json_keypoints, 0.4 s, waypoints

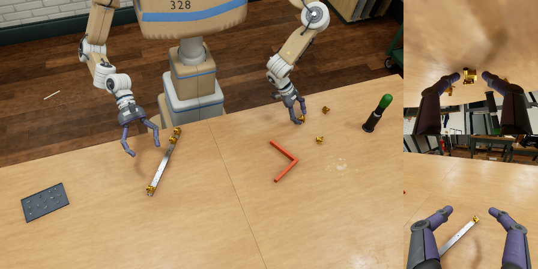R 497 -300 186, 87 16 -47, 18 -98 0, 69, tips 0 -43 146, 0 43 146. L 411 360 18, 39 45 -80, -70 71 6, 42, tips 0 30 146, 0 -28 146. Base. Camera 1153 -308 1131, -56 17 -81, 29 96 1
{"right": {"points": [392.6, -318.7, 242.8, 488.9, -256.0, 186.3, 504.6, -344.1, 186.1], "thumb": [0.0, -43.1, 146.0], "index": [0.0, 43.0, 146.3]}, "left": {"points": [364.4, 305.9, 114.7, 389.0, 382.1, 20.1, 432.3, 338.6, 16.4], "thumb": [0.0, 29.7, 146.1], "index": [0.0, -28.4, 146.4]}, "base": [0.0, 0.0, 0.000]}

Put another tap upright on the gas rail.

{"right": {"points": [392.5, -318.9, 242.7, 488.9, -256.1, 186.2, 504.6, -344.6, 186.1], "thumb": [0.0, -43.2, 146.0], "index": [0.0, 43.3, 146.3]}, "left": {"points": [364.3, 306.0, 114.3, 392.7, 378.4, 19.4, 428.6, 342.4, 16.3], "thumb": [0.0, 24.7, 146.1], "index": [0.0, -23.4, 146.4]}}
